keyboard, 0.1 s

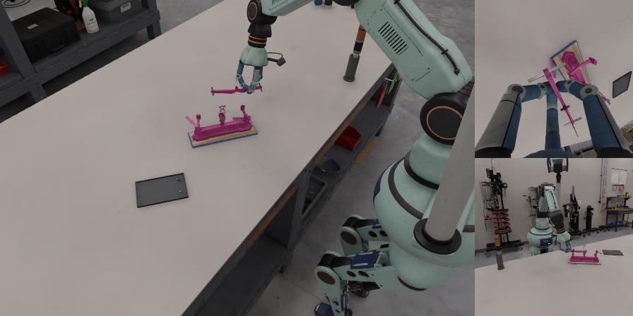R 35 725 1011, -16 95 -27, -67 -30 -67, 0, tips 0 -9 142, 9 6 144, -5 -1 140. Base. Camera 836, 0 73 69, 100 1 0

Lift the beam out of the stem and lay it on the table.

> d14 f8 w16 z22
